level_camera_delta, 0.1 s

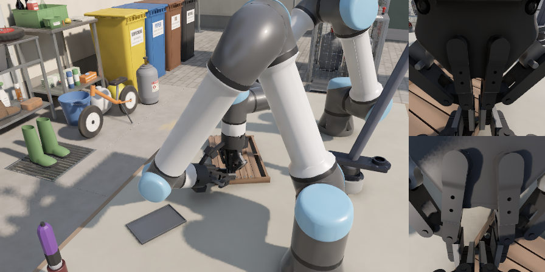R 78 642 956, -3 100 -1, -58 -1 81, 4. L 63 646 946, 78 34 52, 55 0 -83, 30. Camera 1454, -1 47 88, 100 2 0

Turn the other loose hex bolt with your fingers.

R506522504501499497496 L498500500500501500470
